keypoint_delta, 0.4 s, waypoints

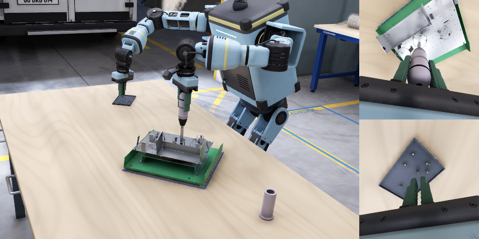R -262 738 2058, -5 100 3, -67 -1 -75, 8. L 48 542 1411, 2 100 1, -46 0 89, 36. Base. Camera 1546, 2 39 92, 100 -6 0

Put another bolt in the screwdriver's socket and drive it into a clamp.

R499513501501500504495500498 L500498500517501469484501533 B500500500
